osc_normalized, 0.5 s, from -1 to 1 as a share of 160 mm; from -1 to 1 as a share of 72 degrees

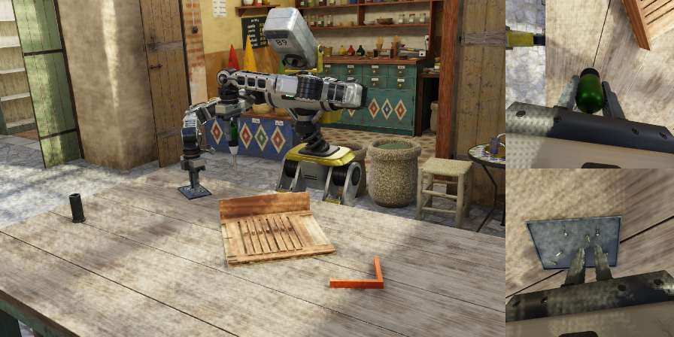R 403 -295 33, 0 0 -100, 30 96 0, 16. L 401 -81 259, -1 0 -100, 100 -1 -1, 36. Base. Camera 1705 1019 677, -75 -59 -30, -60 80 -6

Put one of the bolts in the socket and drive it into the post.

[-0.031, 0.009, -0.063, 0.006, 0.001, -0.102, 0.59, 0.000, 0.000, 0.000, 0.000, 0.000, 0.000, 0.53, 0.000, 0.000, 0.000]
